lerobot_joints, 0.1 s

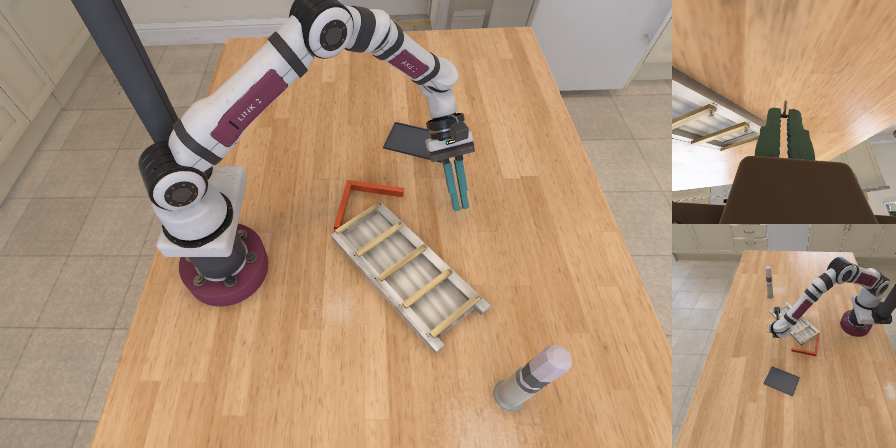R joints -31 55 79 -65 73 -56, 474 107 834, 24 -59 -78, 97 13 19, 6. Camera 282 -392 1489, -7 57 -82, 100 3 -6
{"j1.pos": -31.1, "j2.pos": 55.3, "j3.pos": 78.9, "j4.pos": -65.4, "j5.pos": 72.9, "j6.pos": -55.8, "grip.pos": 7}

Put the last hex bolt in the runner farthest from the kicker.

{"j1.pos": -29.3, "j2.pos": 57.2, "j3.pos": 81.4, "j4.pos": -76.0, "j5.pos": 76.4, "j6.pos": -54.4, "grip.pos": 1}
